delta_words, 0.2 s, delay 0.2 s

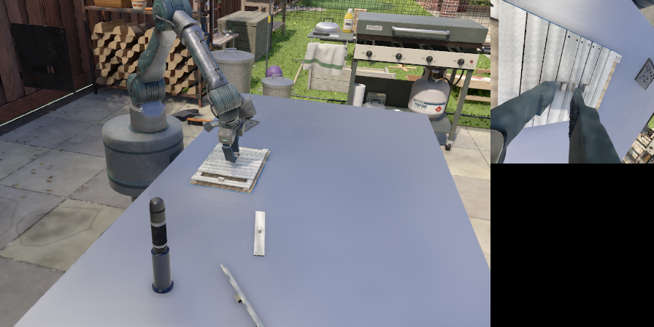R -16 603 1282, 12 89 44, 24 -46 86, 28. Base. Camera 668, 2 45 89, 100 -4 0

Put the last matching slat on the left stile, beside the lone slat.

R right 40 up 17 near 43 tipnear 7 cw 13 tipleft 3 close 1
